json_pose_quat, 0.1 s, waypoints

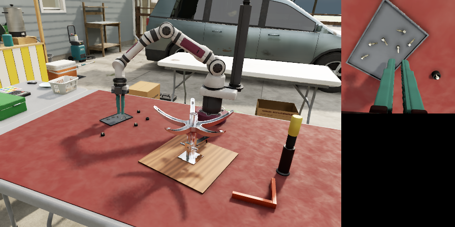R 219 -430 49, 14 6 -99, -23 97 2, 10. Camera 1217 218 557, -86 -32 -40, -36 93 3
{"arm": {"position": [0.219, -0.430, 0.049], "rotation": [0.075, -0.115, 0.990, 0.020], "gripper": 0.010}}

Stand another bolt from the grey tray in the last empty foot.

{"arm": {"position": [0.218, -0.433, 0.037], "rotation": [0.079, -0.120, 0.989, 0.013]}}
